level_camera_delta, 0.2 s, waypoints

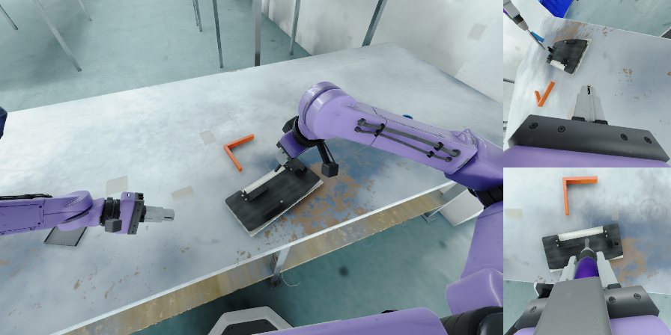R 94 426 379, -15 92 35, 80 -10 59, 37. L -229 563 277, 83 53 19, -33 73 -60, 2. Base. Camera 635, 0 79 62, 100 0 0

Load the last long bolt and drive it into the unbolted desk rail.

R441477471488499494464 L537498501465491476503 B500500500
